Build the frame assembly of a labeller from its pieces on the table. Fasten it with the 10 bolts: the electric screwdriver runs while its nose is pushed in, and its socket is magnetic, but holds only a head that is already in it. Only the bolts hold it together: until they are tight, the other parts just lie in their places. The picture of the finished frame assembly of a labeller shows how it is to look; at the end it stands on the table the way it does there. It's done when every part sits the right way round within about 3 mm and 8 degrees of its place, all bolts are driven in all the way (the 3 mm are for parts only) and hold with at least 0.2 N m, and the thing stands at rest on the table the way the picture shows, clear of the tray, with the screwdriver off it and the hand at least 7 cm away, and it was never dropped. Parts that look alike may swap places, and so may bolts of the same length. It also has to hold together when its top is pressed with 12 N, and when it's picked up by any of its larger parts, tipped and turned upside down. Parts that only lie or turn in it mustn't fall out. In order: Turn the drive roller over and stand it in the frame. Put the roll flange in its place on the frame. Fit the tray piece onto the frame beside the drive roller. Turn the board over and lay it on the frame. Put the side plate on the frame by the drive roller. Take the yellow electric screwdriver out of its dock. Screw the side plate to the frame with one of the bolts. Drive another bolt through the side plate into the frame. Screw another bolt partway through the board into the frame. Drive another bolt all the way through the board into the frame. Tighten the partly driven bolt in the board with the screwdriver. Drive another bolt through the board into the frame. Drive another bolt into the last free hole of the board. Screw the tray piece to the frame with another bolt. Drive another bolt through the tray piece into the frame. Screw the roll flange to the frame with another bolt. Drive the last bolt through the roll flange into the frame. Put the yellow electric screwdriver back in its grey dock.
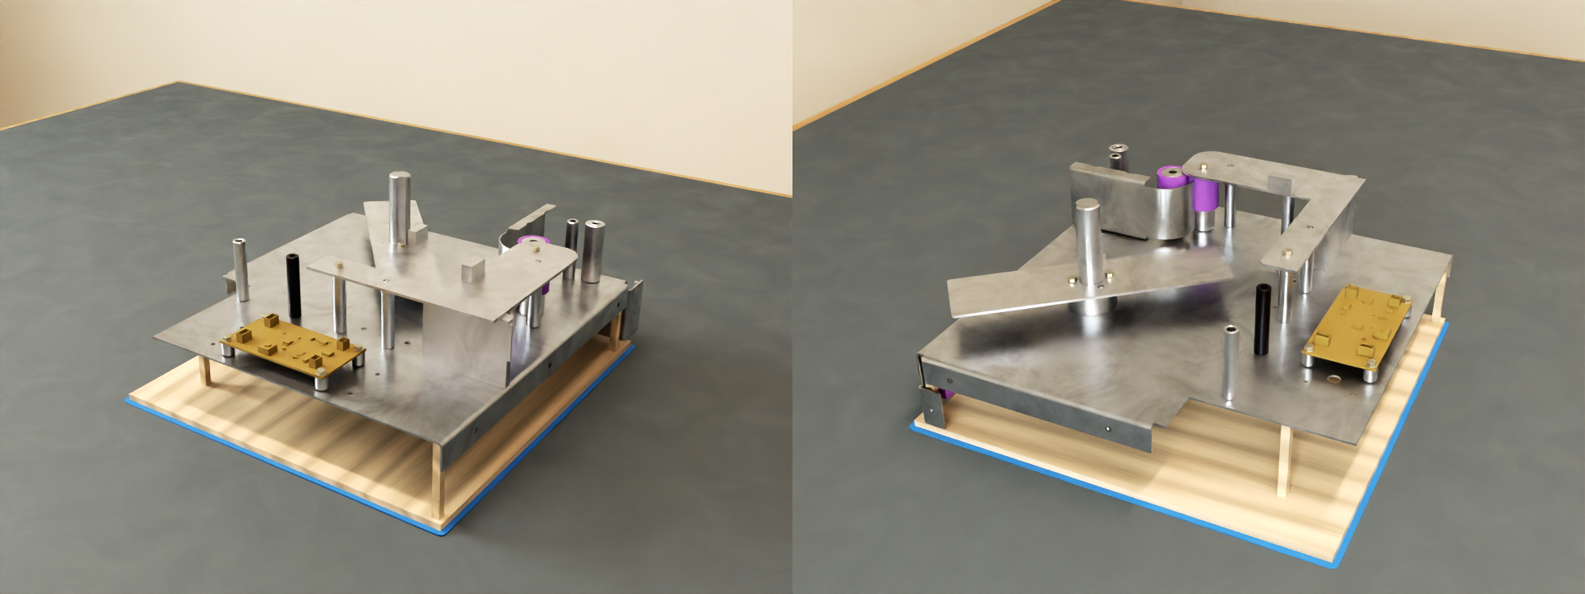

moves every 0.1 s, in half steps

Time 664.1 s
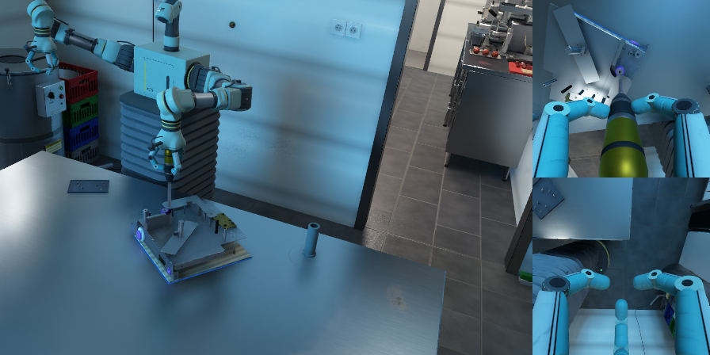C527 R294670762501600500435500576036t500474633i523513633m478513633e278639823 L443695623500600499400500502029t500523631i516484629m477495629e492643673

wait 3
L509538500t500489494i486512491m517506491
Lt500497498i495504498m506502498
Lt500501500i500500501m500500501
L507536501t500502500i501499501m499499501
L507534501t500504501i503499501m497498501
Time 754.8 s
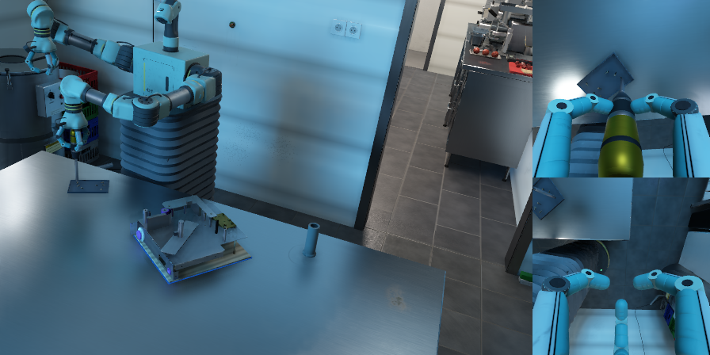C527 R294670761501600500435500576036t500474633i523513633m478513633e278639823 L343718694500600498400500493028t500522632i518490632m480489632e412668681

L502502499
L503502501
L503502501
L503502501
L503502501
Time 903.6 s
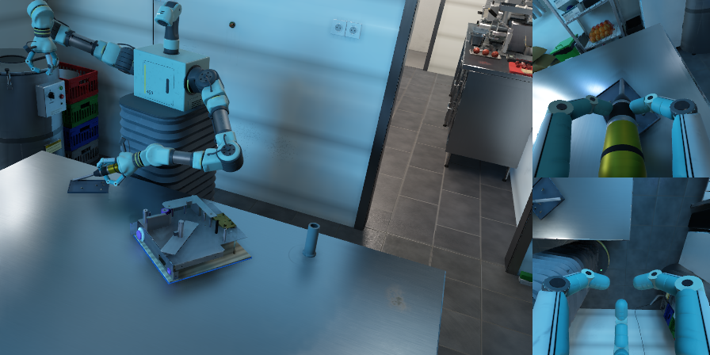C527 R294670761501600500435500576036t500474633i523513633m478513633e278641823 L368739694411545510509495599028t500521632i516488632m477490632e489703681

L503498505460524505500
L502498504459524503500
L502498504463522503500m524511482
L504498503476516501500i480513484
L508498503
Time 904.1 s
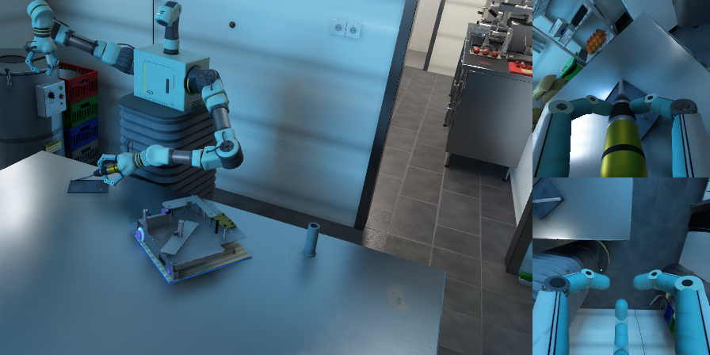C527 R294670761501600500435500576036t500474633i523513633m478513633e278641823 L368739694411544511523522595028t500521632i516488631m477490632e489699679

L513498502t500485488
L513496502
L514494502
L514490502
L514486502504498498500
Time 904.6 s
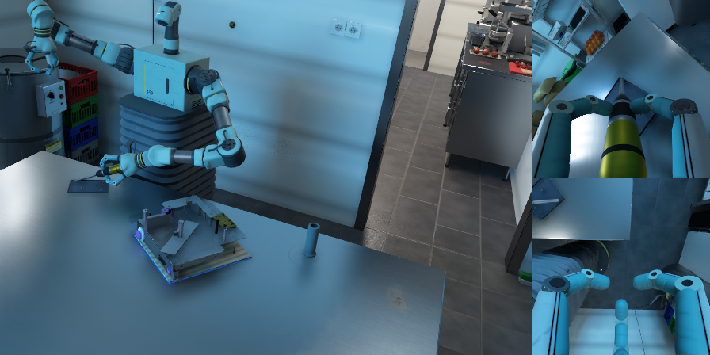C527 R294670761501600500435500576036t500474633i523513633m478513633e278641823 L370739694411544512525523594028t500522632i516489632m477490632e491697679

L512484501512494498500
L511484499529484496500
L510486497545476495500
L510490497557470493500
L512492496563466492500
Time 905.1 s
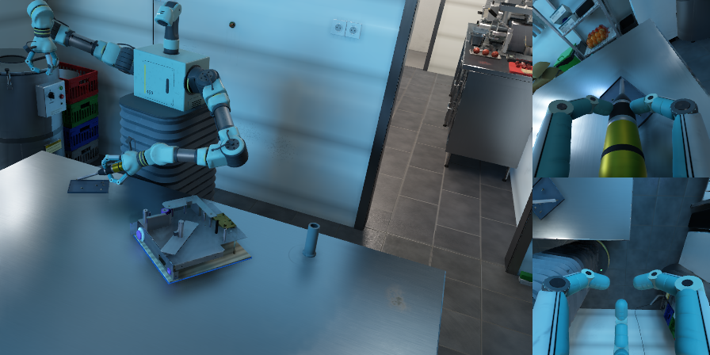C527 R294670761501600500435500576036t500474633i523513633m478513633e278641823 L372737694411545512516506599028t500522632i516489632m477490632e493698680

L510492497565464491500e512518514
L510492497562466490500
L508492498553472493500
L506492499538480496500
L504494500521488498500
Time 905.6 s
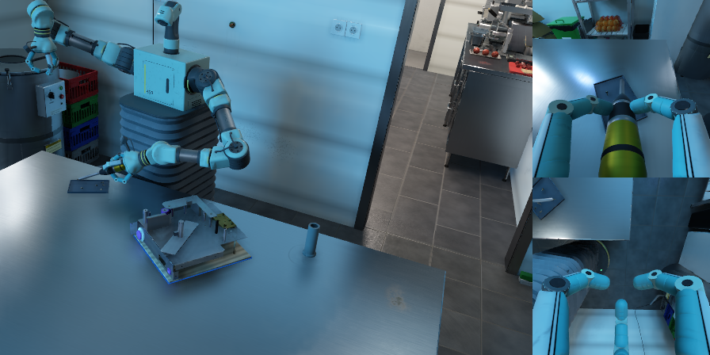C527 R294670761501600500435500576036t500474633i523513633m478513633e278640823 L374736693412545511492462592028t500522632i516489632m477490632e496701683

hold
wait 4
Lm524510482
hold
hold
Li481513485
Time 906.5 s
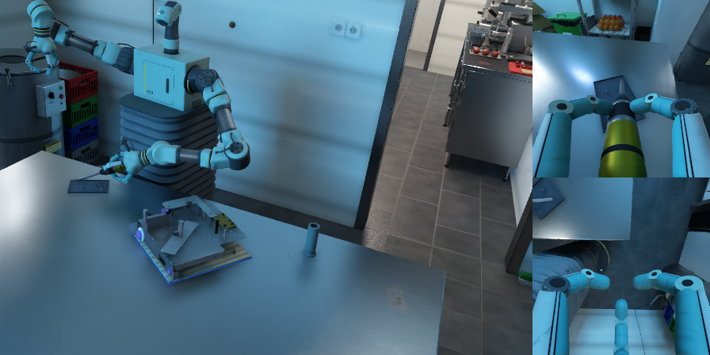C527 R294670761501600500435500576036t500474633i523513633m478513633e278640823 L374736692412545511488457589028t500522632i517489632m477490632e496702683

hold
hold
hold
hold
hold
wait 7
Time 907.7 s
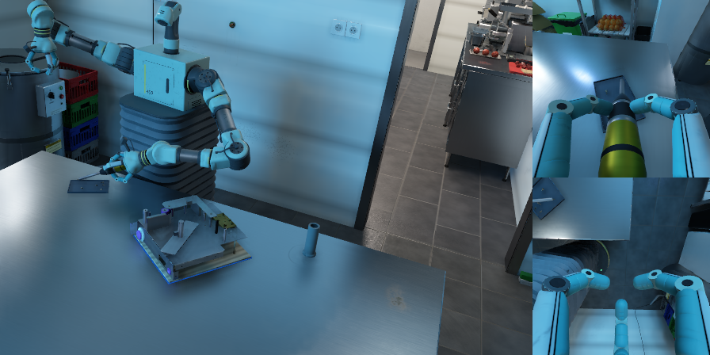C527 R294670761501600500435500576036t500474633i523513633m478513633e278640823 L374736692412545511488457589028t500522632i517489632m478490632e496702683

hold
hold
hold
Lm524510481
hold
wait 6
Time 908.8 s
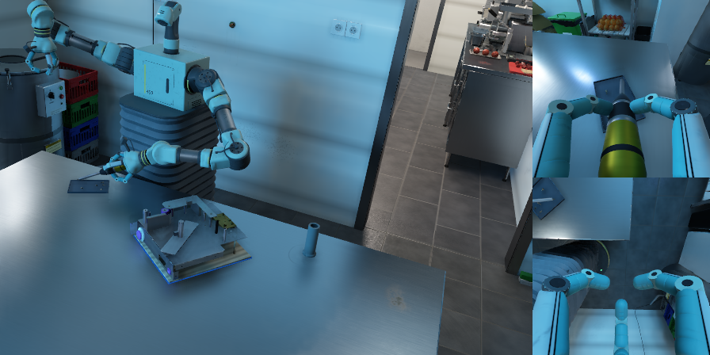C527 R294670761501600500435500576036t500474633i523513633m478513633e278640823 L374736692412545511488457589028t500522632i517489632m478490632e496702683

hold
hold
hold
hold
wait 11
Li481513486
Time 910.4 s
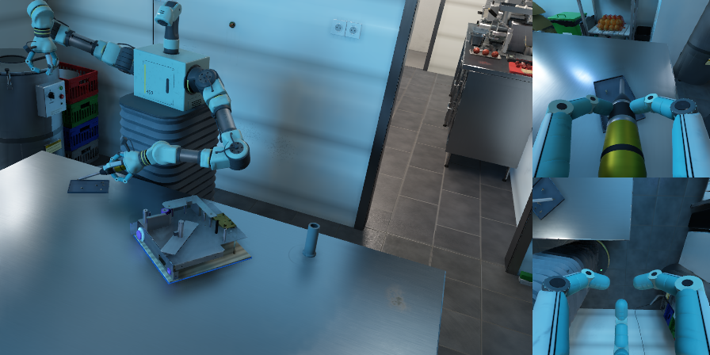C527 R294670761501600500435500576036t500474633i523513633m478513633e278640823 L374736692412545511488457589028t500522632i517489632m478490632e496702683

Lm525510481
L501490502500500496500
L496476502498500492500
L497458499500498482500
L505438493502494474500
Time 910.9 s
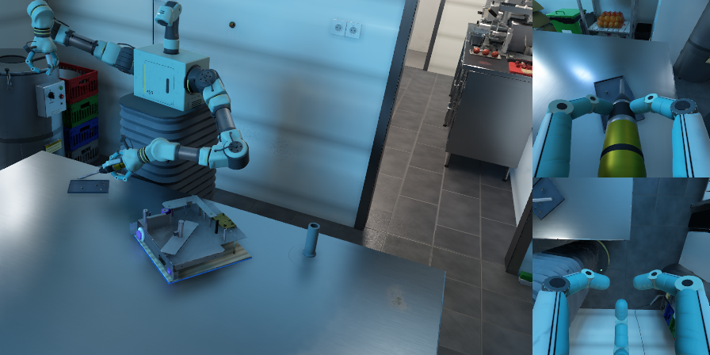C527 R294670761501600500435500576036t500474633i523513633m478513633e278640823 L373734692414549510486457589028t500522632i517489632m478490632e494700682

L526426482509488466500
L558426468515482465500
L584434454524478467500
L601440447527474470500i480512485
L605444442527472470500
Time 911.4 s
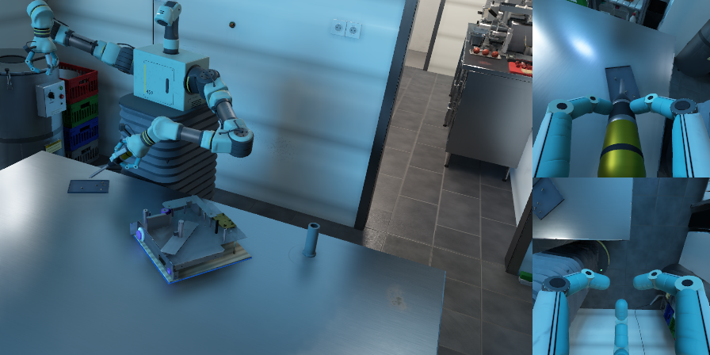C527 R294670761501600500435500576036t500474633i523513633m478513633e278640823 L383722686425566507468454583028t500522632i517489632m478490632e499684678

L604444441527468470500
L604444441527468470500
L603444442525466471500
L604444443523466470500
L604446443521464471500
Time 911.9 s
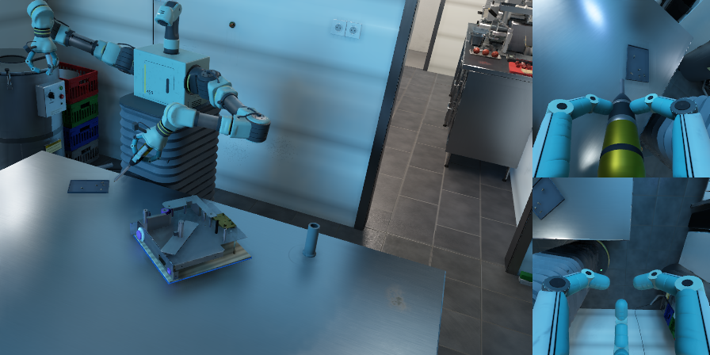C527 R294670761501600500435500576036t500474633i523513633m478513633e278640823 L407710673441581506438450560028t500521632i517489632m478490632e511671682

L605448442521464471500
L604446441518462470500
L603446439518462470500
L602446440516460471500
L603446439514460470500
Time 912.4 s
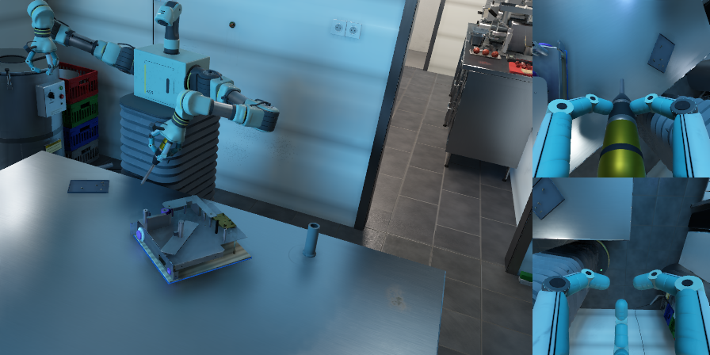C527 R295670761500600500435500576036t500474633i523513633m478513633e278640823 L429700660458591504415459534028t500521631i517489632m478490632e517662685

L604446441512458471500m524511480
L604446441509458470500
L606450440509458470500i480511485
L606458440507456471500
L608468439507456471500
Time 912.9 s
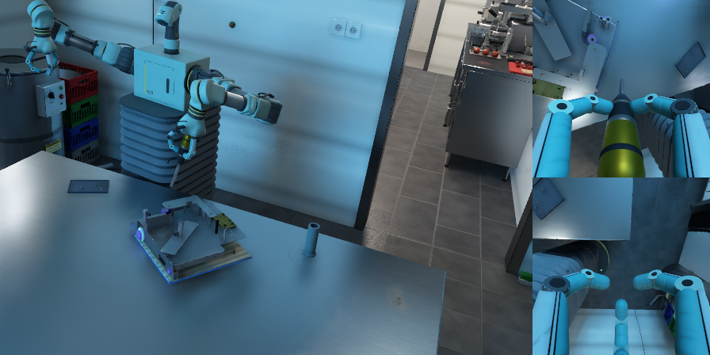C527 R295670761500600500435500576036t500474633i523513633m478513633e278640823 L452690647476597501403476503028t500521631i517489632m478489632e519656687

L610478438505454470500
L613486436502454470500
L608496439500456470500
L596508445499460473500
L573526459498468479500
